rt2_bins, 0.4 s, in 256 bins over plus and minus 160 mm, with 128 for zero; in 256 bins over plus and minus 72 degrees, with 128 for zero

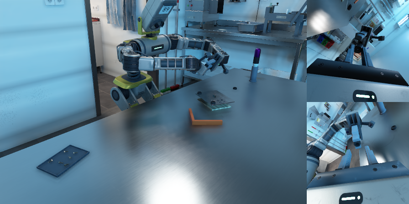R 425 28 149, -17 94 -30, 87 0 -50, 42. L 425 74 149, -1 -100 -1, 50 -1 87, 22. Base. Camera 1098 -1178 521, -60 69 -40, 76 66 0

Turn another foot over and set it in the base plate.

0 128 130 128 128 128 128 158 128 128 128 128 128 128 217 128 128 128
